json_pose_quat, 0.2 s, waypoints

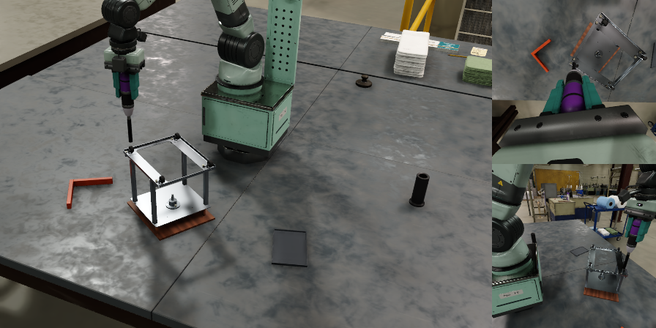R 447 -174 368, 0 0 -100, -21 98 0, 33. Camera 1627 648 1026, -79 -31 -53, -39 92 4
{"arm": {"position": [0.447, -0.174, 0.368], "rotation": [0.000, 0.104, -0.995, 0.000], "gripper": 0.033}}

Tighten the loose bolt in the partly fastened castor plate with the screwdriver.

{"arm": {"position": [0.441, -0.174, 0.363], "gripper": 0.000}}
